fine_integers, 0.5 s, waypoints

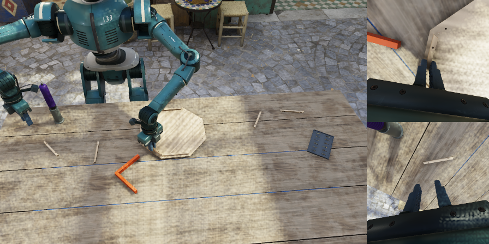R 439 -297 182, 0 0 -100, 70 72 0, 30. L 512 212 31, 0 -1 -100, -72 70 0, 8. Base. Camera 1292 279 1064, -66 6 -75, 9 100 0
43917,-29658,18233,11809,29097,-6,2967,51164,21181,3140,12179,-28890,61,767,0,0,0

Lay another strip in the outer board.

43918,-29665,18230,11804,29109,15,2966,51081,21289,2706,12179,-28899,58,0,0,13,0
